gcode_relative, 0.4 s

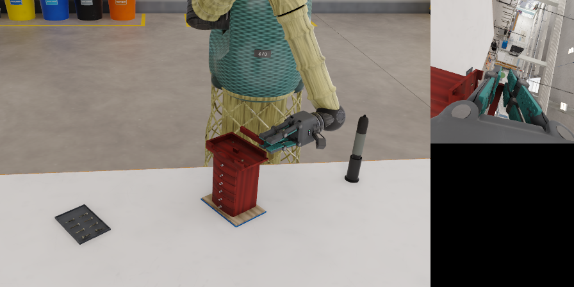R 730 8 260, 62 -78 -7, 4 -6 100, 15. Base. Camera 1823 -93 854, -87 -4 -49, -6 100 3

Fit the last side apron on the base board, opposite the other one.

G91 G1 X1.4 Y8.2 Z-44.3 A-2.4 B-1.9 C2.2 S0.0
